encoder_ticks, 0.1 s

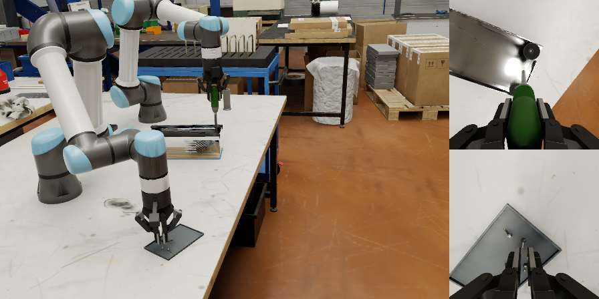R joints -41 20 115 136 90 -148, 543 -661 42, 0 0 -100, -95 -30 0, 8. L joints 29 16 85 101 90 -31, 525 9 255, 1 0 -100, 86 50 1, 30. Camera 982 -1584 703, -24 89 -38, 97 24 -4
1583,2280,3358,3590,3073,361,8,2380,2236,3012,3201,3076,1700,30

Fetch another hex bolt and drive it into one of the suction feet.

1585,2279,3362,3593,3073,381,9,2379,2236,3022,3214,3076,1699,0
